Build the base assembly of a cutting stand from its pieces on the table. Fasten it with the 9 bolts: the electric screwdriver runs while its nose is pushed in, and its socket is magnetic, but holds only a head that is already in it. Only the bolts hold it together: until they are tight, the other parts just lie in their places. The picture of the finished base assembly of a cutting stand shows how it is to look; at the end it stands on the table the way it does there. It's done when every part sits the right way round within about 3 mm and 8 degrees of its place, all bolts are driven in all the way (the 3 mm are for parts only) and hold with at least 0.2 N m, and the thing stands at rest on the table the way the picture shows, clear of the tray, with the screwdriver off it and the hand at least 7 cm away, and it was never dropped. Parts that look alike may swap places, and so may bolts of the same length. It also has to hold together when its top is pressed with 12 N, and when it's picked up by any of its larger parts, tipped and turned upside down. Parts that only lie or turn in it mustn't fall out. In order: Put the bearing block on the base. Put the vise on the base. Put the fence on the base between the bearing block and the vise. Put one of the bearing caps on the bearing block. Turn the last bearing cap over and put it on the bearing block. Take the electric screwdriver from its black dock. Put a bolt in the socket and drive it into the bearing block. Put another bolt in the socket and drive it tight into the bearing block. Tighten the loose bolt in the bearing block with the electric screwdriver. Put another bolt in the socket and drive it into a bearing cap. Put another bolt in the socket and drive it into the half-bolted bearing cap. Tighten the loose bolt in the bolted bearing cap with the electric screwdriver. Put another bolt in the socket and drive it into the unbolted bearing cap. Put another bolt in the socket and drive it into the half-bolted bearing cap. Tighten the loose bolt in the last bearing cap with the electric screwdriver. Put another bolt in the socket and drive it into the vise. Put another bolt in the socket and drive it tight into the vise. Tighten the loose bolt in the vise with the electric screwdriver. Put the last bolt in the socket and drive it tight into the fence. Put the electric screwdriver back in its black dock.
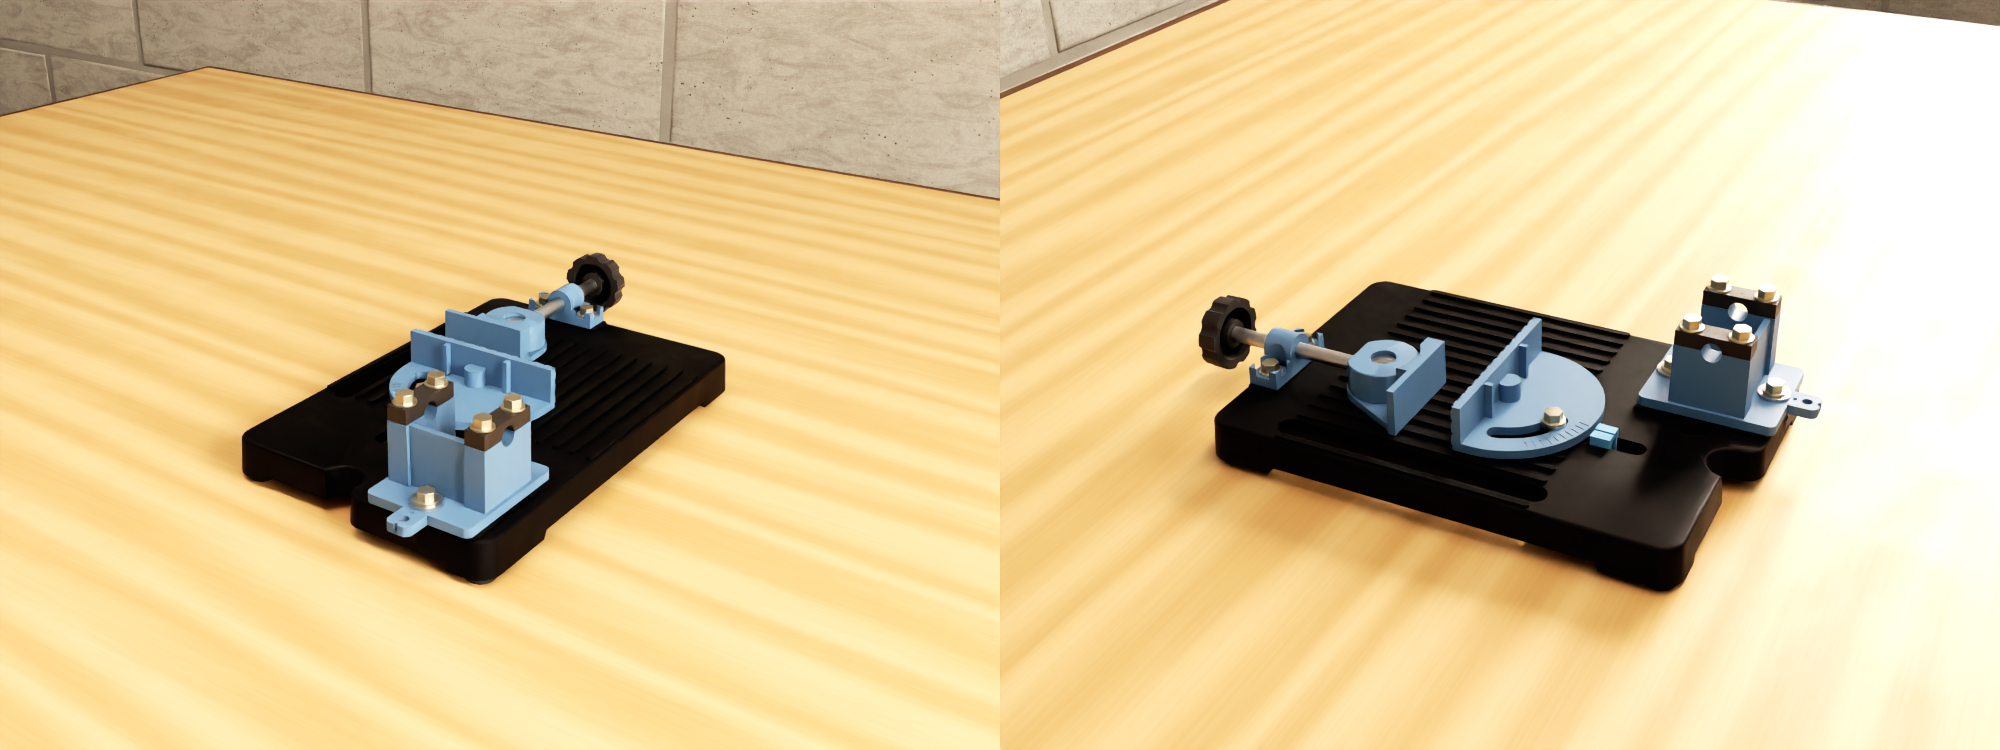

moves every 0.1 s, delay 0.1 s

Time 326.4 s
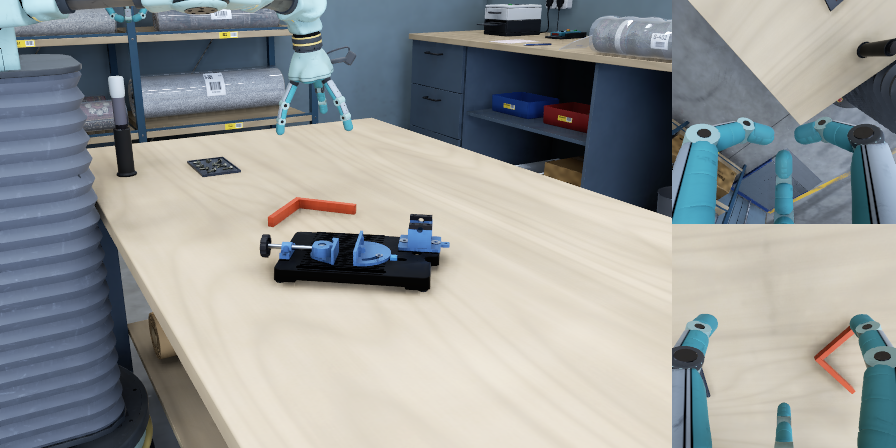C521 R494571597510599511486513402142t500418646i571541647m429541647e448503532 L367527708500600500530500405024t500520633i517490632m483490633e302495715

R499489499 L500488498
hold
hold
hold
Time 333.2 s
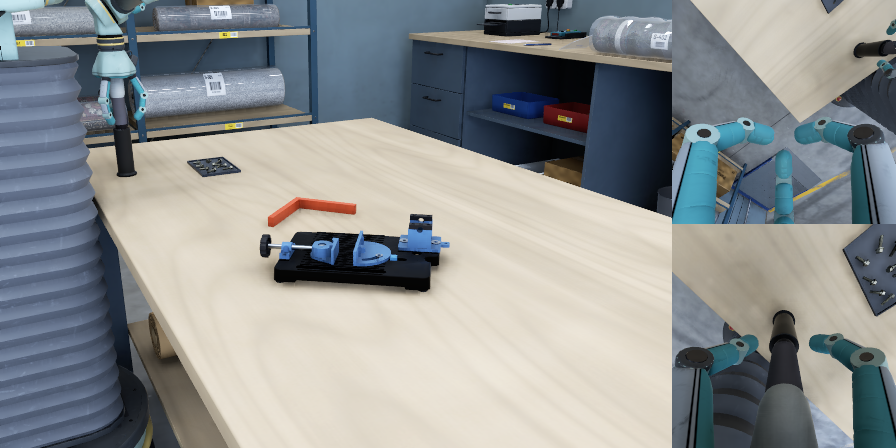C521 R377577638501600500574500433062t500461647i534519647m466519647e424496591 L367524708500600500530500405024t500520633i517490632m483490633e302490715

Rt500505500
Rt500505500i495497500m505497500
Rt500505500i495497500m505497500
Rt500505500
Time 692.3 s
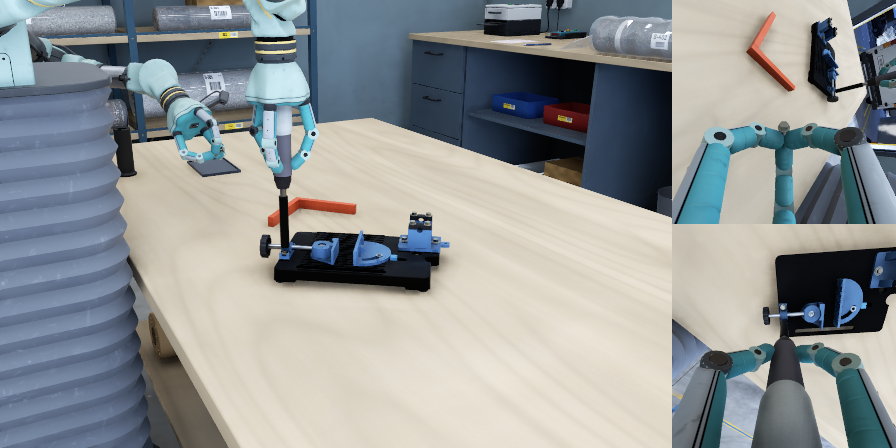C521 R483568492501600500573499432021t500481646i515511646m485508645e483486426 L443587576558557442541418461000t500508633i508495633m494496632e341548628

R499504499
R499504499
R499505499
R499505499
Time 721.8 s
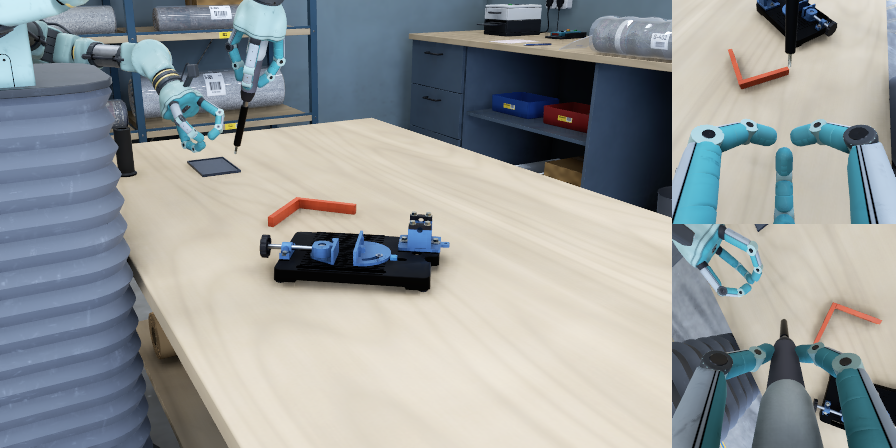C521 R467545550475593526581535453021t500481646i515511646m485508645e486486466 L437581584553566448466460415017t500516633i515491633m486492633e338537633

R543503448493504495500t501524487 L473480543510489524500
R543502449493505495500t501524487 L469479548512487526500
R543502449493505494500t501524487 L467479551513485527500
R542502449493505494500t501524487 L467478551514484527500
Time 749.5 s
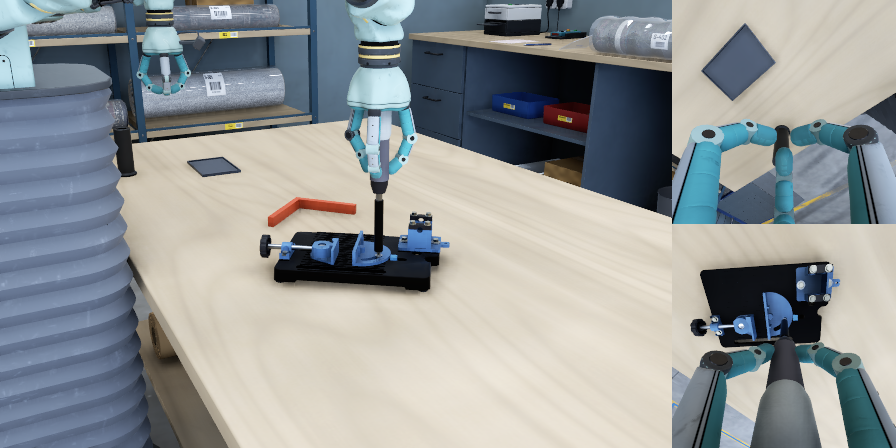C521 R520569490501600502573500432020t500480646i515511645m485507645e485490430 L407564630499600500530500405017t500516633i515491633m486492633e338513638

Rt502524487
R500503499t502524487
Rt502524487
Rt502524487
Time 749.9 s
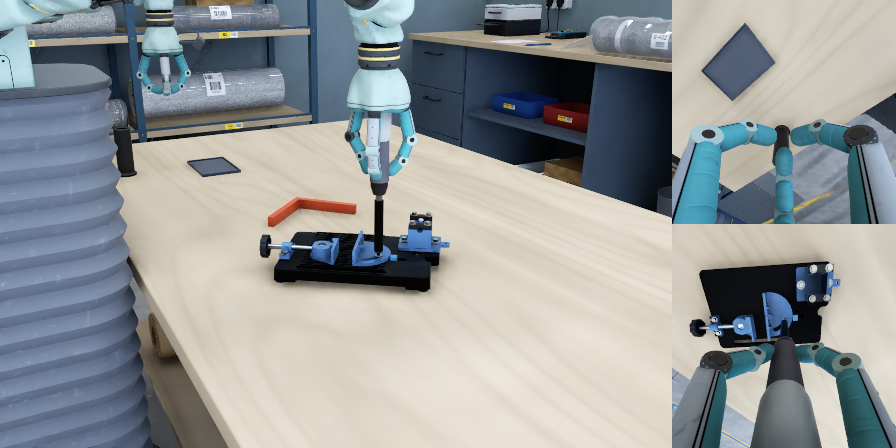C521 R520570490501600502573500432020t500480646i515511645m485507645e485491430 L407564630499600500530500405017t500516633i515491633m486492633e338513638

Rt502524487i470477475
Rt502524487
Rt502524487i471478476
Rt502524487
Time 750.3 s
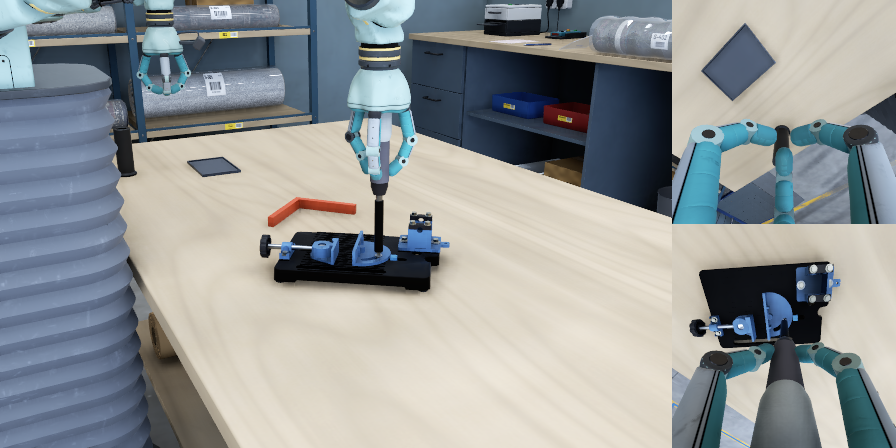C521 R520570490501600502573500432020t500480646i515511645m485507645e485491430 L407564630499600500530500405017t500516633i515491633m486492633e338513638

Rt502524487
Rt502524487
Rt502524487
Rt502524487
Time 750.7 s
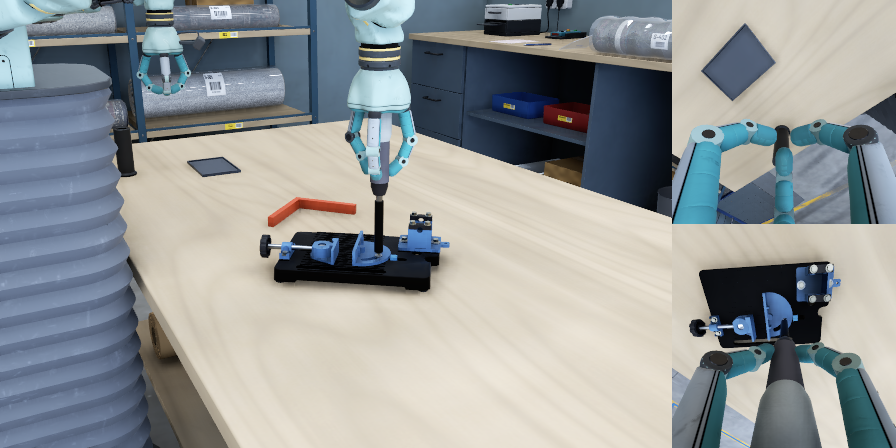C521 R520570490501600502573500432020t500480646i515511645m485507645e485491430 L407564630499600500530500405017t500516633i515491633m486492633e338513638

Rt502524487
Rt502524487
Rt502524487
Rt502524487
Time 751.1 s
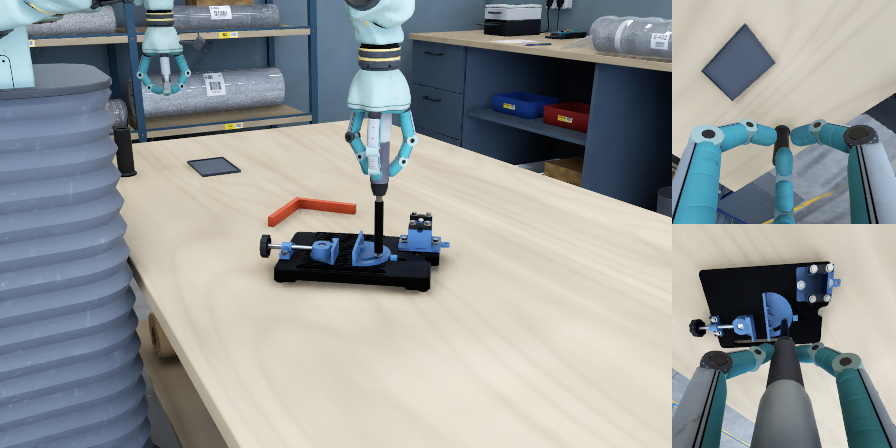C521 R520570490501600502573500432020t500480646i515511645m485507645e485491430 L407564630499600500530500405017t500516633i515491633m486492633e338513638

Rt502524487
Rt502524487
R499504498t502524487
R499507498t502524487
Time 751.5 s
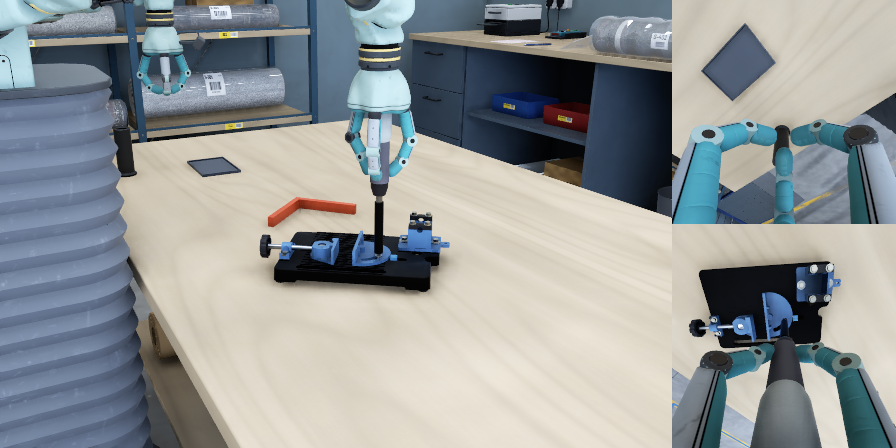C521 R520570490501600502573501432020t500480646i515511645m485507645e485491430 L407564630499600500530500405017t500516633i515491633m486492633e338513638

R499512499t502524487
R499517499t502524487
R499521498t500524486i471481478m529484478
R500521497m529484479
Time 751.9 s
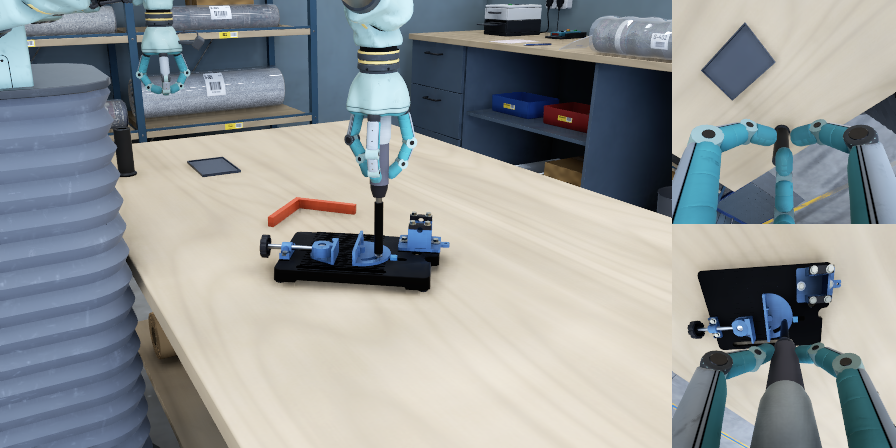C521 R520571490502600502573500432020t500481645i515511645m485508645e486492430 L407564630500600500530500405017t500516633i515491633m486492633e338513638

R500521497t500524487
hold
R500521497
Ri472480479
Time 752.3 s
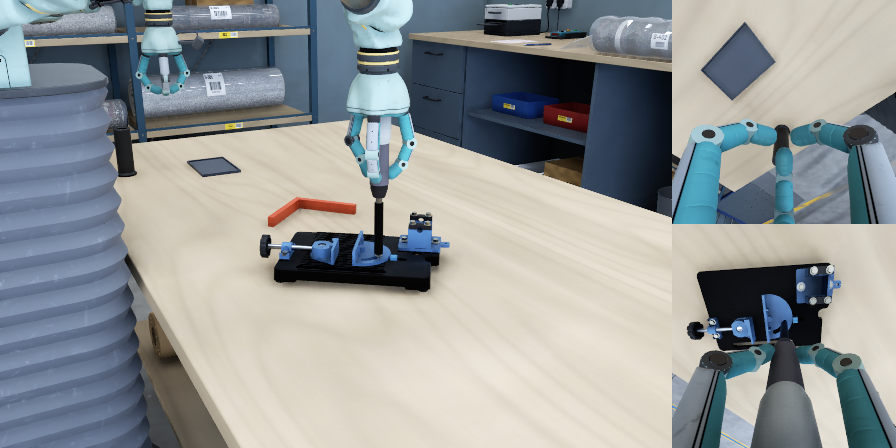C521 R520571490502600502573500432020t500481645i514512645m485507645e486492431 L407564630500600500530500405017t500516633i515491633m486492633e339513638

R499521496
hold
R499522496
hold
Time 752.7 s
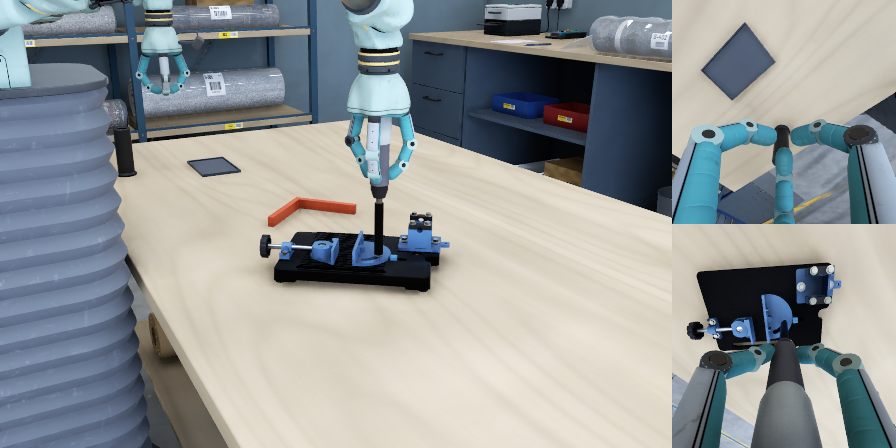C521 R520572490502600502573500432020t500481645i514512645m485507645e486492431 L407564630500600500530500405017t500516633i515491633m486492633e339513638

R499522496
hold
R499522496
hold
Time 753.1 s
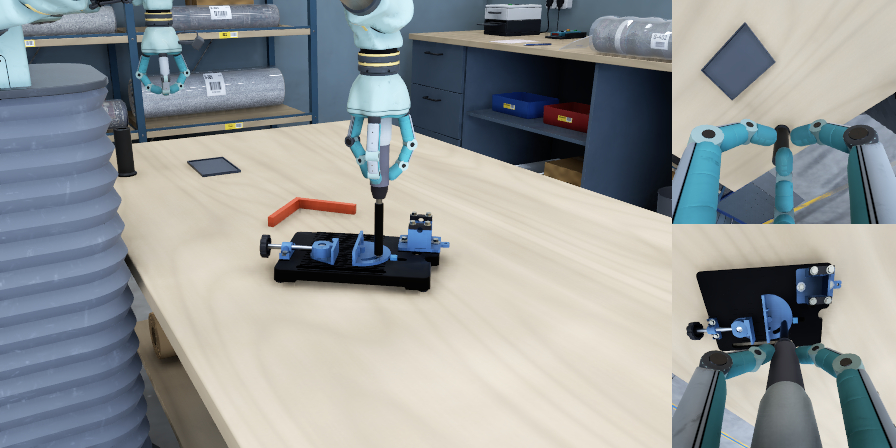C521 R520572490502600502573500432020t500481645i514512645m485507645e486492431 L407564630500600500530500405017t500516633i515491633m486492633e339513638

R499522496
R499523496
hold
hold
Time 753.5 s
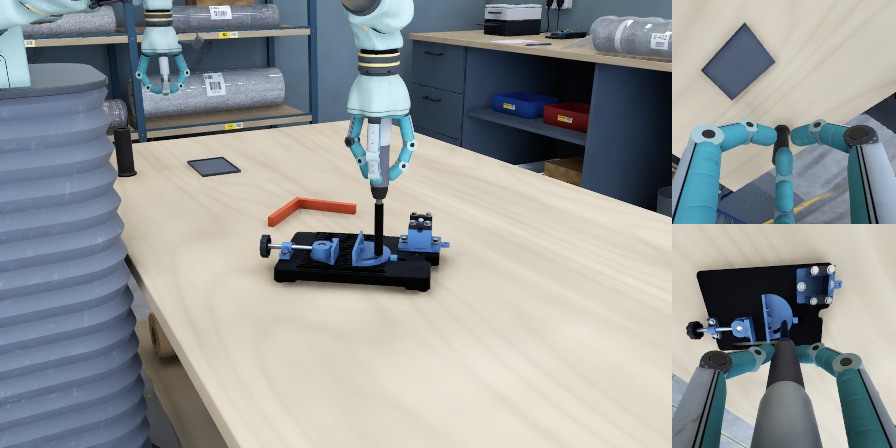C521 R520572490502600502574500432020t500481645i515512645m485508644e486493431 L407564630500600500530500405017t500516633i515491633m486492633e339513638

hold
hold
hold
hold
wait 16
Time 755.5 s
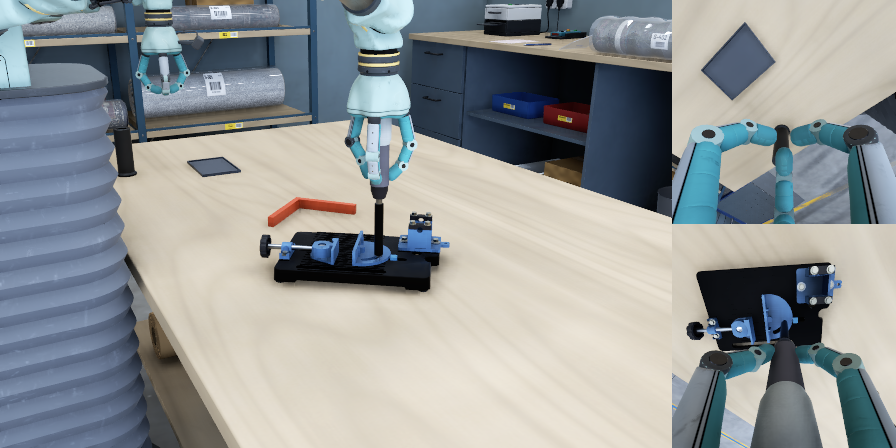C521 R520572490502600502573500432020t500481645i515512645m485508644e486493431 L407564630500600500530500405017t500516633i515491633m486492633e339513638

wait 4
R499521496
R499518497
R499512497
R500505497
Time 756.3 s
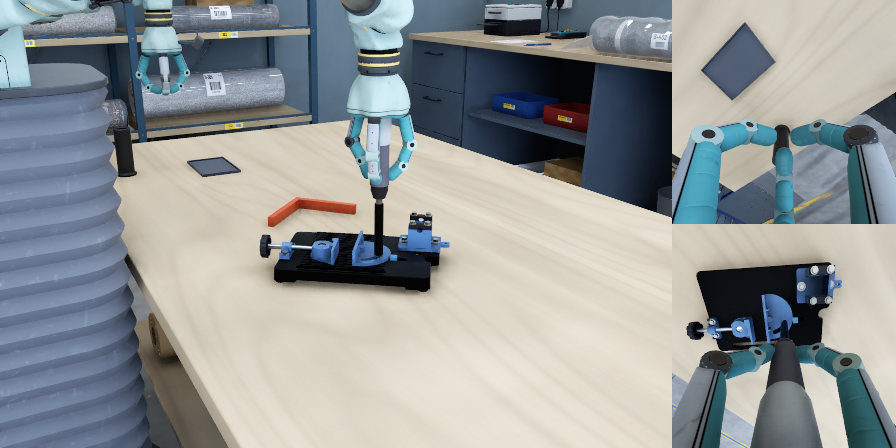C521 R520572490502600502573500432020t500481645i515512645m485508645e486493431 L407564630500600500530500405017t500516633i515491633m486492633e339513638

R500498498
R499491499
R498486500
R498483500
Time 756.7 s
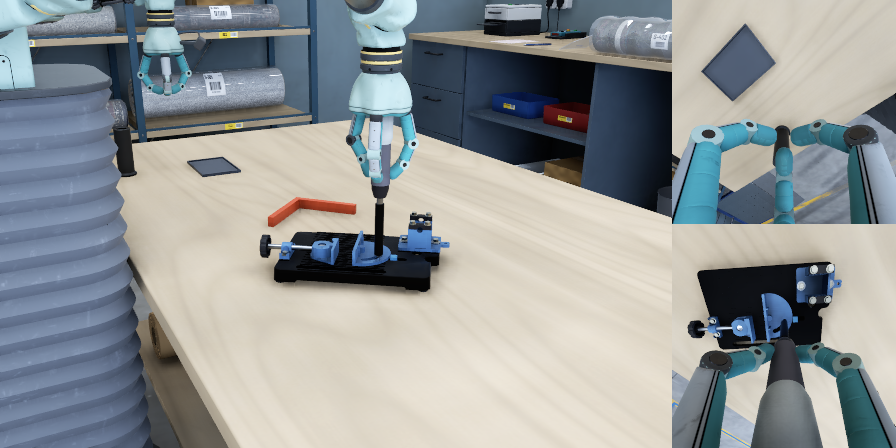C521 R521571490500600501573501432020t500481645i515511645m485507645e486491431 L408564630499600500530500405017t500516633i515491633m486492633e339513638

R499478500
R498475499i471480478m529485479
R499470499
R500463499
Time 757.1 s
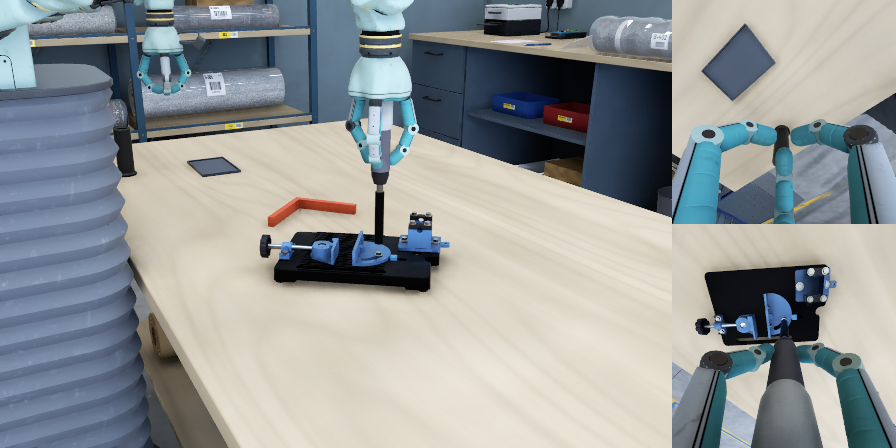C521 R520565490501600502573500432020t500480645i515512645m485507645e485488430 L407564630499600500530500405017t500516633i515491633m486492633e338513638

R500458499
R499456499
R499465499
R498476499
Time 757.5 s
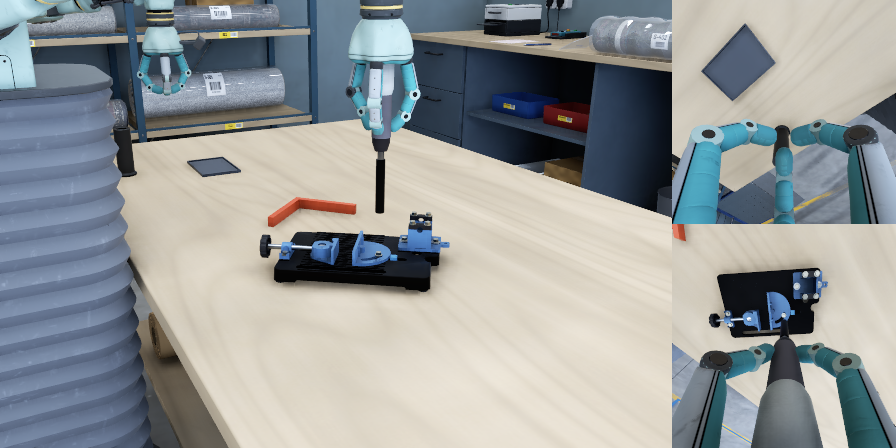C521 R521551490501600502573501432020t500480645i515512645m485507645e483481429 L408564630499600500530500405017t500516633i515491633m486492633e338513638

R498489499
R499495499
hold
hold
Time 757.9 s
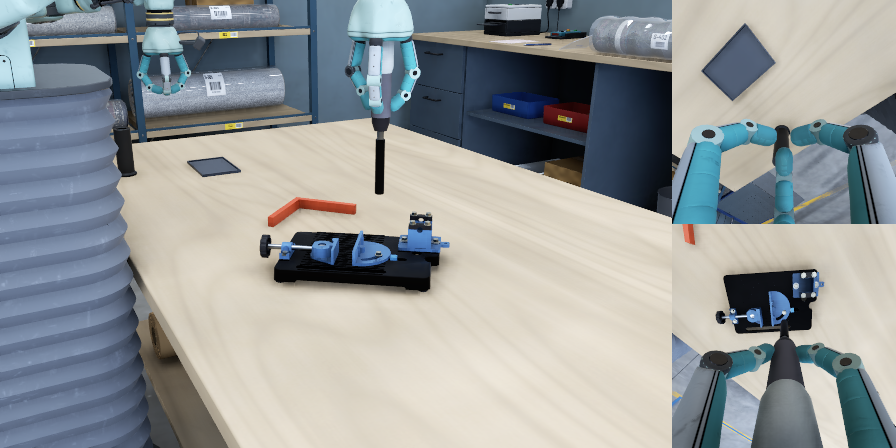C521 R520545490501600502573501432020t500480645i515512645m485507645e482478429 L408564630499600500530500405017t500516633i515491633m486492633e338513638

hold
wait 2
B500502500
B500509500
B500518500
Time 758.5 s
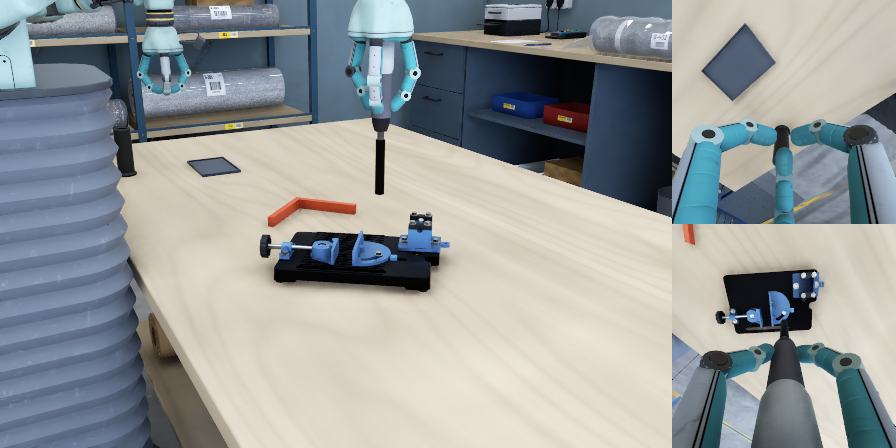C521 R520546490501600502573501432020t500480645i515512645m485507645e482478430 L407564630499600500530500405017t500516633i515491633m486492633e338513638

B500527500
B500535500
B499543500
B499549500
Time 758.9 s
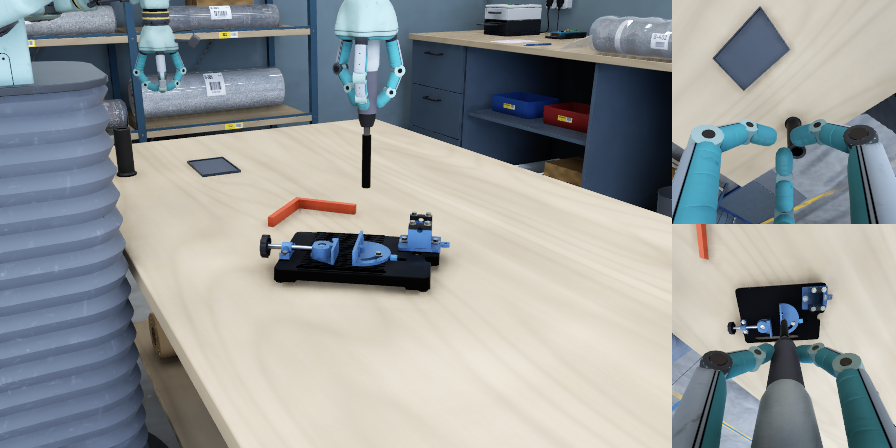C521 R515546502501600502573501432020t500480645i515512645m485507645e477478439 L402564642499600500530500405017t500516633i515491633m486492633e333513648

B499555500
B500559500
B500562500
B499564501
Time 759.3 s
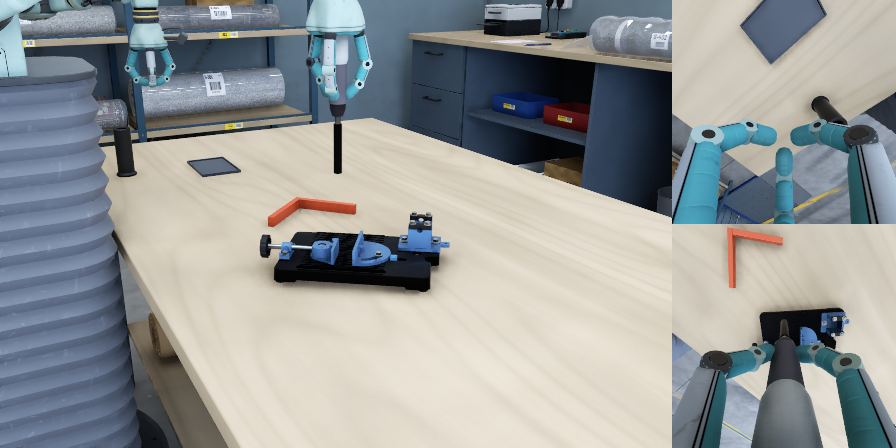C521 R502545526501600502573501432020t500480645i515512645m485507645e463478466 L389564666499600500530500405017t500516633i515491633m486492633e319513675

B499566501
B499565500
B499563500
B499560500
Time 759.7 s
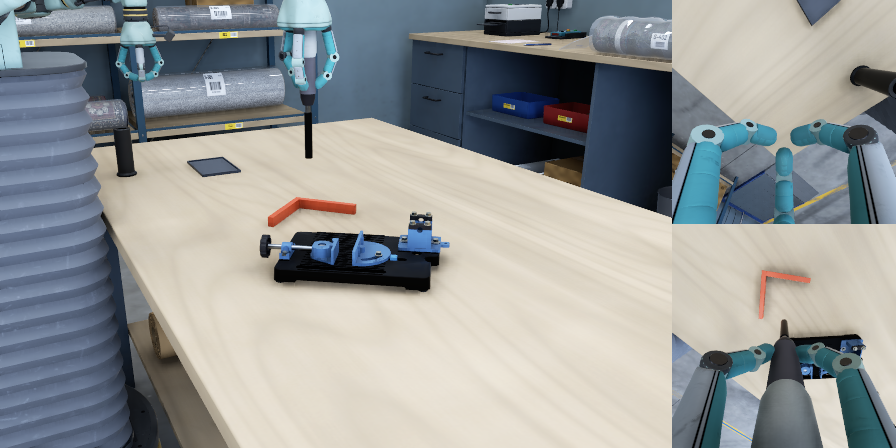C521 R489545549501600502573500432020t500480645i515512645m485507645e453478485 L377564688499600500530500405017t500516633i515491633m486492633e309513693

B500556500
B500550500
B500544500
B500537500
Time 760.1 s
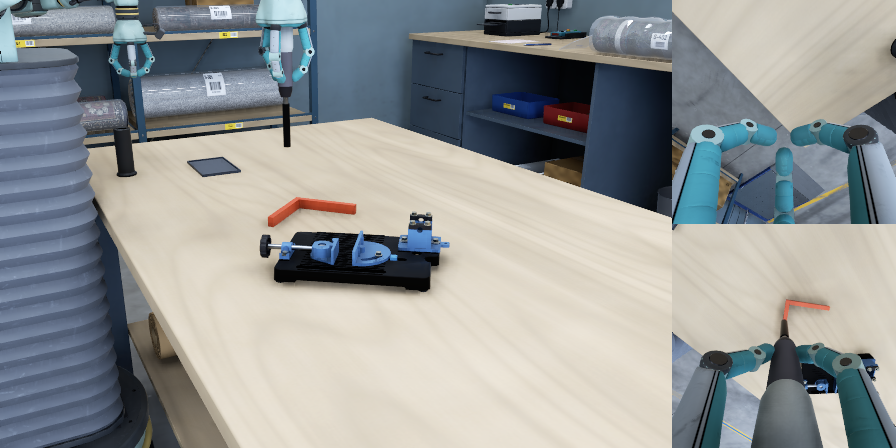C521 R479545570501600502574500432020t500480645i515512645m485507645e441478506 L366564709499600500530500405017t500516633i515491633m486492633e297513715

B500529500
B499520501
B499511500
hold
